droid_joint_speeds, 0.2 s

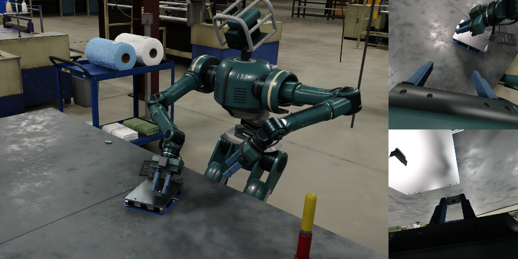R joints 71 2 -88 67 -140 55 -126, 610 95 92, 60 26 -75, -40 92 0, 31. L joints -48 104 37 108 124 -41 -43, 476 299 209, 39 -54 -74, -81 -58 0, 90. Torso joints 373. Base. Camera 1496 1098 816, -68 -65 -34, -70 72 3

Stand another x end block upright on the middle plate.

[0.00, 0.00, 0.00, 0.00, 0.00, 0.00, 0.00, 0.83, 0.00, 0.00, 0.00, 0.00, 0.00, 0.00, 0.00, 0.18, 0.000, 0.000, 0.027, 0.00]
